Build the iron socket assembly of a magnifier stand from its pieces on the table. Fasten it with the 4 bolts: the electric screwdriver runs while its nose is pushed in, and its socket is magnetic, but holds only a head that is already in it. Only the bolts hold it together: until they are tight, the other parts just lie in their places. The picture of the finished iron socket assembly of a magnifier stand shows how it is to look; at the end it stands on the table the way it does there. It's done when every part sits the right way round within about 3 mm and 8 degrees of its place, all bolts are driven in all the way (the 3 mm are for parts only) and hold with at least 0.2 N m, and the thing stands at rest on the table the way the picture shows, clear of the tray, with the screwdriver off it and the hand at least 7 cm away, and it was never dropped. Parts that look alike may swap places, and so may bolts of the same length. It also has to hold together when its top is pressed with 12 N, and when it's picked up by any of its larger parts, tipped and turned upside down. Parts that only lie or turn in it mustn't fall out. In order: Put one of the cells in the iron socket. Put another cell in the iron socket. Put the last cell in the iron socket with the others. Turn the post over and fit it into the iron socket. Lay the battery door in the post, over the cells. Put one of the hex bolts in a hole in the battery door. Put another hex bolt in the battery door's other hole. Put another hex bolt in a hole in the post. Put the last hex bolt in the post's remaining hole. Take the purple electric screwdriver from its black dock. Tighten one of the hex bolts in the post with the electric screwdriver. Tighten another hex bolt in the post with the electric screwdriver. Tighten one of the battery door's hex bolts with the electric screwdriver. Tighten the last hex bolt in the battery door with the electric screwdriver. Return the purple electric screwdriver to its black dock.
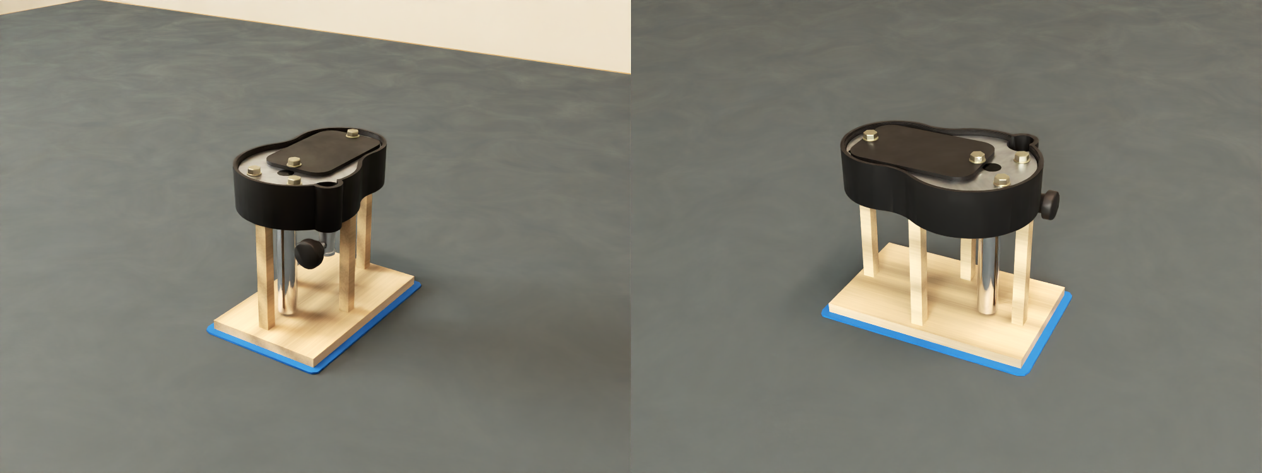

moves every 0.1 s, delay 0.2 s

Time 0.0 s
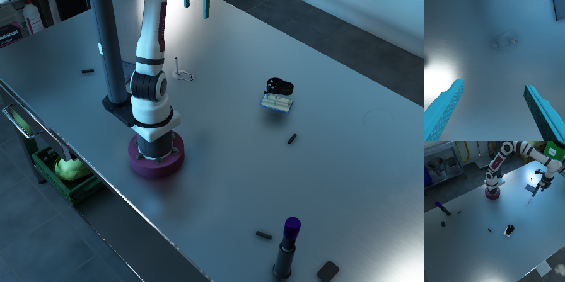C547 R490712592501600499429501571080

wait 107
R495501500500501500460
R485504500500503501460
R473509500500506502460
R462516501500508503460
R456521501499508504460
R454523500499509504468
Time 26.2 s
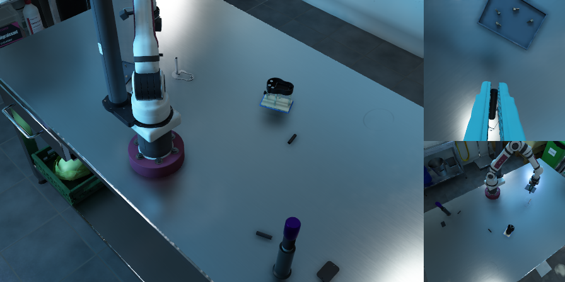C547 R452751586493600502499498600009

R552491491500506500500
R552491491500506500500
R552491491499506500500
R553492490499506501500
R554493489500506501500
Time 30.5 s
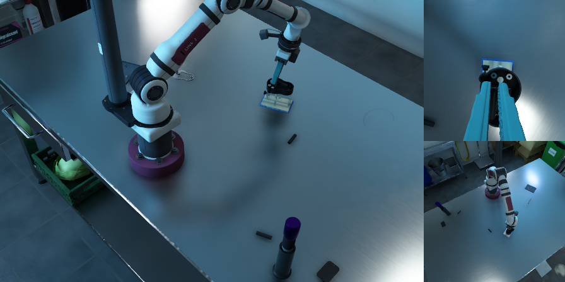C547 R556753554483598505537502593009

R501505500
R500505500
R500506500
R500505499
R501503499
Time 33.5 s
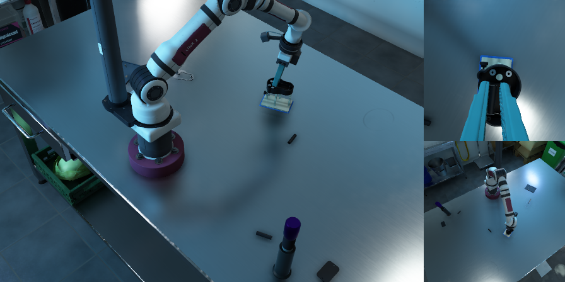C547 R557754554484598506536500593013

R499498500
hold
hold
hold
hold
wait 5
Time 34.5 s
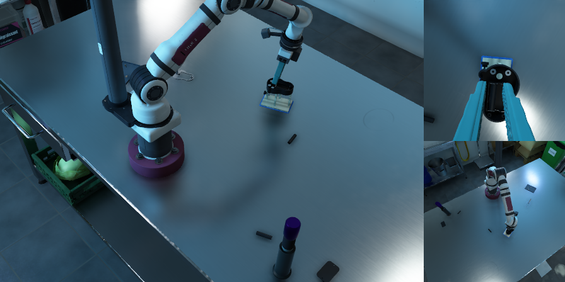C547 R557752554483598506536501593021

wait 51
R501499499501501500496
R504496494503506500500
R507494489506513502500
R510494484510521504500
R514495480512526505500
R518497476513528504500
R521497474512529503500
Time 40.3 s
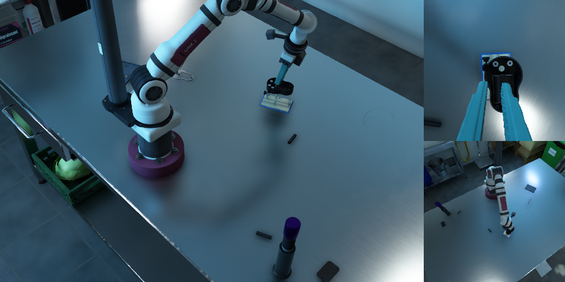C547 R560750550482597517552494585017

R522496471511530502500
R522497468511530502500
R522496464510530501500
R522495460509531501500
R520496456508531501500
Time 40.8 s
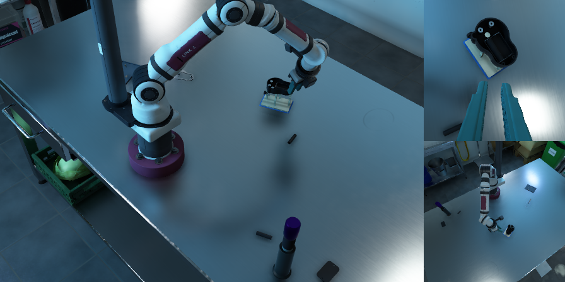C547 R569748537492590543586484549017

R518498454507531501500
R516499453506530501500
R514499451506530501500
R510499448505530501500
R507499447504530501500
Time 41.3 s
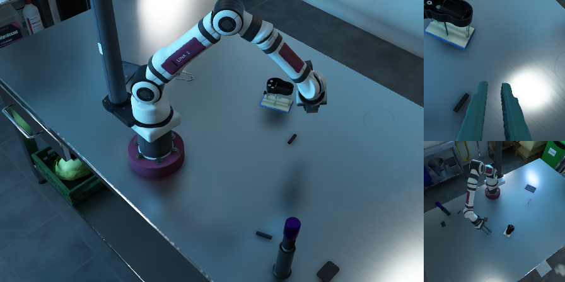C547 R580746515519582555598483492017

R504501446504529502500
R501504445504528502500
R499505446503528502500
R496506448503527502500
R490506449503527503500
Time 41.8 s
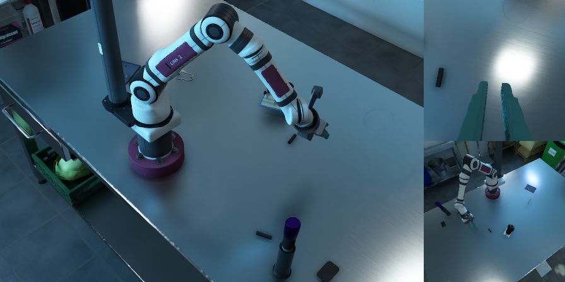C547 R584747484546577544577490437017

R484506450503526503500
R481509451503526503500
R479513452503526504500
R475515454503525504500
R472514455503525504500
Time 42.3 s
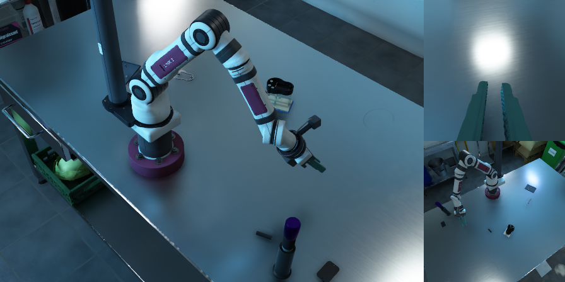C547 R578750457560577524538499408017

R468514456503525505500
R465514459503525505500
R462515464503525505500
R461516468504524505500
R466518472504522505500
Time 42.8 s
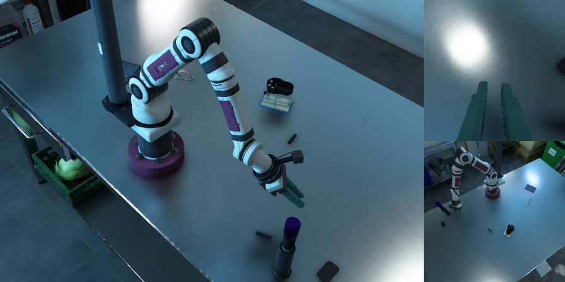C547 R564756435560580504497506400017

R474520475503519505500
R489520483501512503500
R502519491
R506511497499501501500
hold
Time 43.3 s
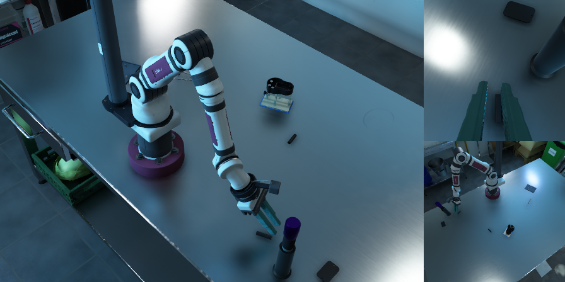C547 R547767419552584487457512410017

R501500500
hold
hold
hold
hold
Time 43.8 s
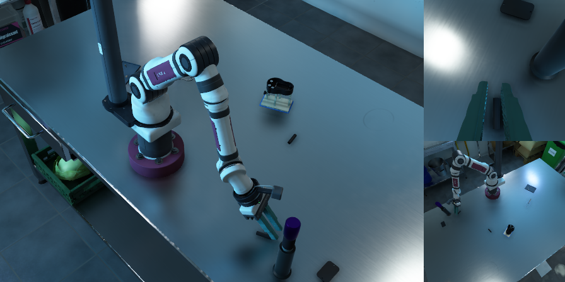C547 R549770418551585485457511411017

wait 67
R498501501501499502500
R495502502502499505500
R493502503502499508500
R491502504502498510500
R491503504502498511500
R490503503503498512500
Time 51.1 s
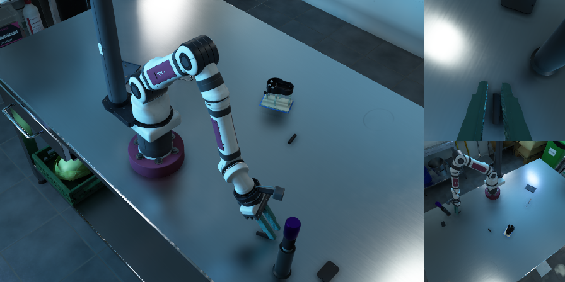C547 R547770419546588488457510410017

R490503503503498512500
R489504503503498512500
R489504503503498512500
R489504503503498513500
R489504503503498512500
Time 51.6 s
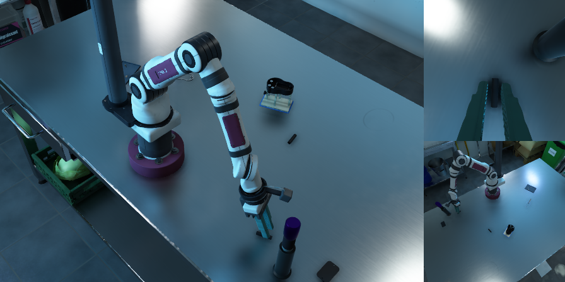C547 R543771420528596493459505409017

R489503504503498512500
R490503504503498511500
R492503503502498510500
R495505501502499507500
R497510500
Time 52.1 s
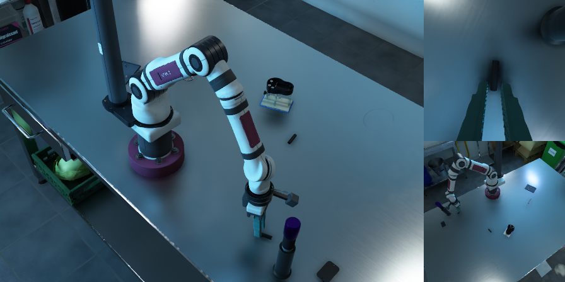C547 R537773422507600499462502407017

R499510499
R500505500
hold
R500500500500500500495
R500500500
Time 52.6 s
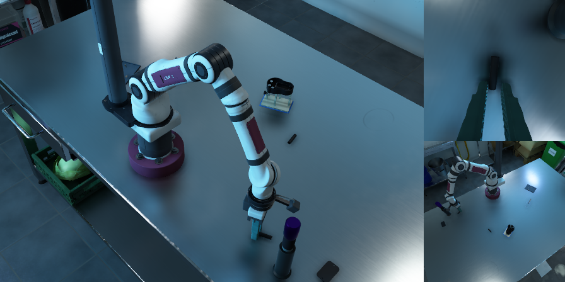C547 R536777422501600501463501407017

hold
R500500500500500500497
hold
R500500500500500500497
hold
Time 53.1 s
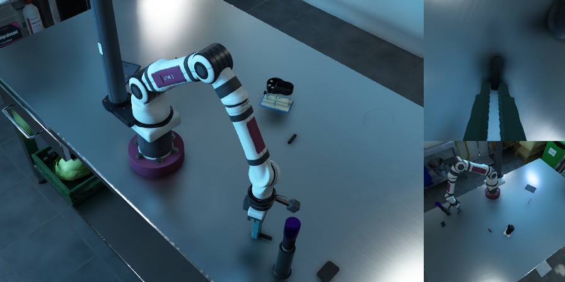C547 R536777422501600501463501407010

hold
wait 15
R500498500
R500487500
R502474501500498500500
R507472505500489500500
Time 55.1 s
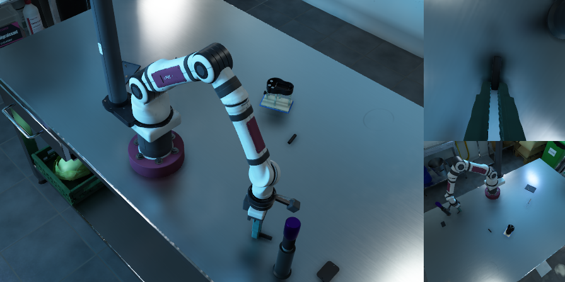C547 R536776422501600501463501407009

R513477510500478500500
R516486514501471501500
R518494516501468501500
R518498517501467500500
R516498518502467499500
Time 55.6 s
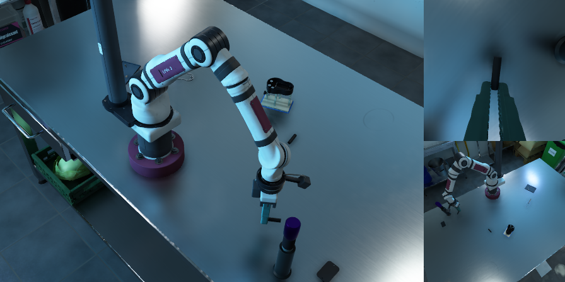C547 R541765427500600501495501400009

R515498519502467500500
R515498519502468500500
R516498520501468499500
R517498520502467499500
R516497520502467499500
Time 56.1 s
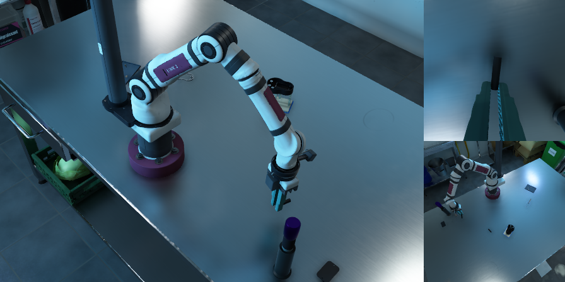C547 R550764437498600503553503415009

R516496520502467499500
R515496521501468499500
R515497522501468499500
R514497523502467499500
R513497524502467500500
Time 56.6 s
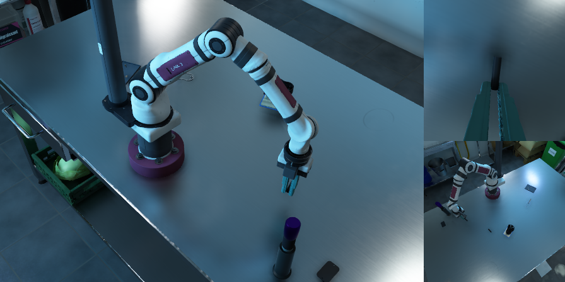C547 R558762448497600503592504460009

R512497524502468499500
R511497524502468499500
R511497523502467499500
R510497524502467499500
R509497524503468499500
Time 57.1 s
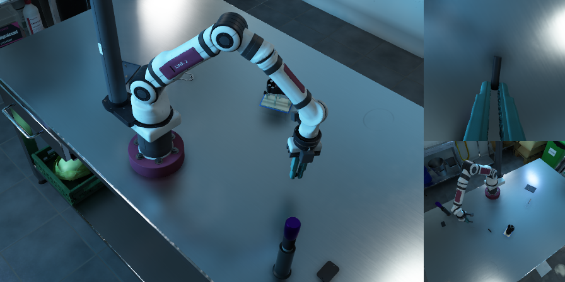C547 R564761459496600504599503514009

R509498525503468499500
R509498525502467499500
R508497526502467499500
R506496526503468499500
R505496527503468499500
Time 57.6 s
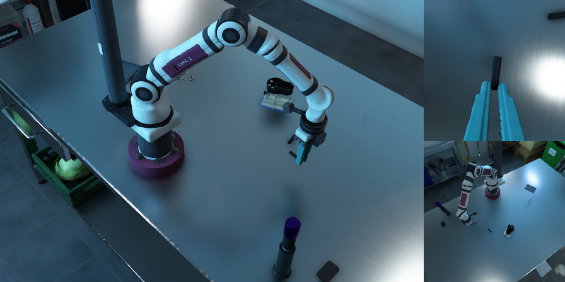C547 R569759474495600504569501572009

R505496527503467499500
R504495527503467499500
R504496527503468498500
R504497528503468498500
R503497529503468499500
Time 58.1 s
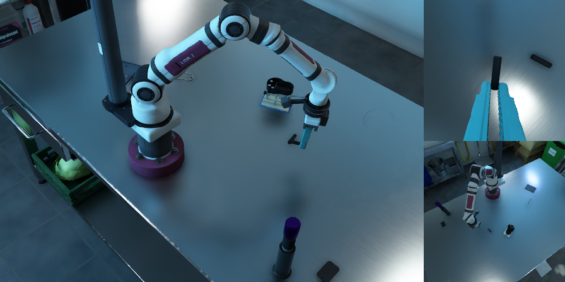C547 R572757488494600505516496599009

R503496528503467499500
R503495528503467499500
R502495528503468499500
R501496528504468499500
R500496527504467498500
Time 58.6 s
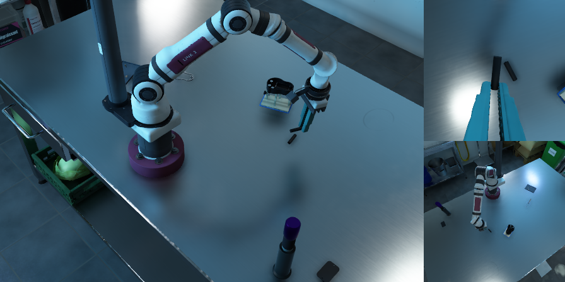C547 R573755503492600505457492590009

R498496527504467498500
R496496527504468499500
R495496528504468499500
R495496530504468499500
R496496530504468498500
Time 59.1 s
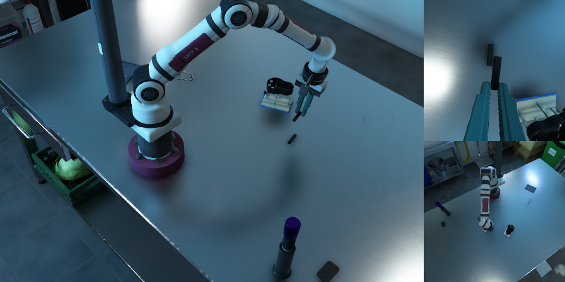C547 R572753518491599506414489550009

R495497529504468499500
R494496528504467499500
R493496527504467499500
R491496527505468499500
R489496527505468499500
